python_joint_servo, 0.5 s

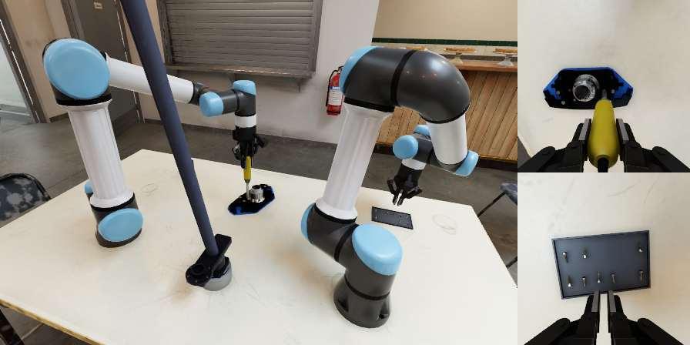R joints -32 12 118 124 87 -26, 529 -538 74, -7 10 -99, 11 99 9, 8. L joints 34 1 110 111 89 104, 378 43 211, 1 -2 -100, -94 34 -1, 29. Camera -506 -308 682, 83 28 -48, 33 -94 1
right.servo_j([-0.554, 0.217, 2.062, 2.165, 1.525, -0.451])
right.gripper.move(0.008)
left.servo_j([0.590, 0.010, 1.921, 1.941, 1.562, 1.815])
left.gripper.move(0.029)

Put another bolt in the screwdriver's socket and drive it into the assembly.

right.servo_j([-0.570, 0.268, 2.143, 2.407, 1.571, -0.531])
right.gripper.move(0.009)
left.servo_j([0.591, 0.009, 1.919, 1.938, 1.562, 1.816])
left.gripper.move(0.020)
